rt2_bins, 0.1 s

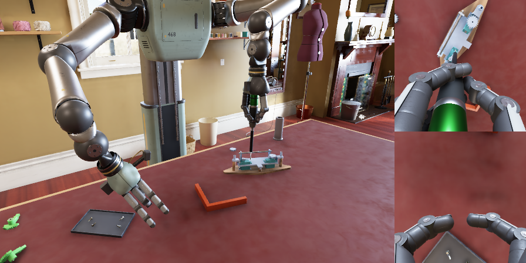R 515 -366 819, -1 50 -86, 100 0 0, 15, tips 0 -17 128, 23 102 129, 0 16 130, -23 103 129. L 496 74 980, 3 -2 -100, 100 0 3, 22, tips 0 11 145, 23 5 140, 0 -29 148, -23 4 141. Base. Camera 1122 -569 1256, -79 50 -35, 54 84 -2

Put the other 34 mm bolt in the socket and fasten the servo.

0 128 128 128 128 128 128 225 128 128 128 128 128 128 128 128 128 128 128 128 128 128 127 128 128 128 240 128 128 128 128 128 128 128 128 128 128 128 128 128 128 128
